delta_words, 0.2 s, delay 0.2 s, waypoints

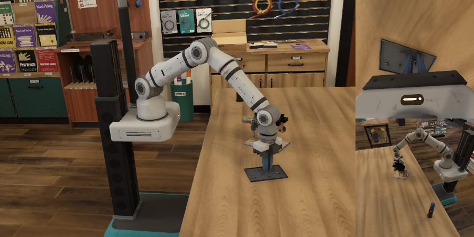R 310 743 1249, 1 100 0, 86 0 50, 11. Base. Camera 758, -3 38 93, 100 7 0

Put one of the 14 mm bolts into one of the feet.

R down 4 near 2 close 11 B500500500
